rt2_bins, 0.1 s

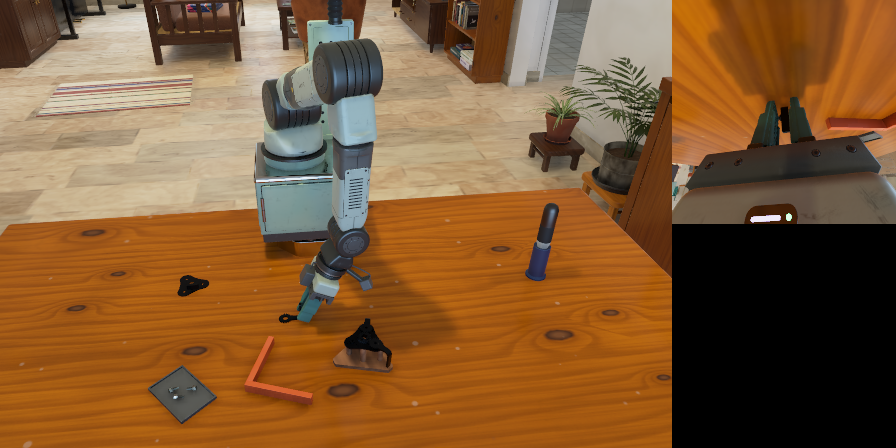R 321 -32 19, -1 -43 -90, 100 0 -1, 19. Camera 1198 -45 817, -83 8 -55, 10 99 -1

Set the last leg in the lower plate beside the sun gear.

0 128 128 128 128 128 128 229
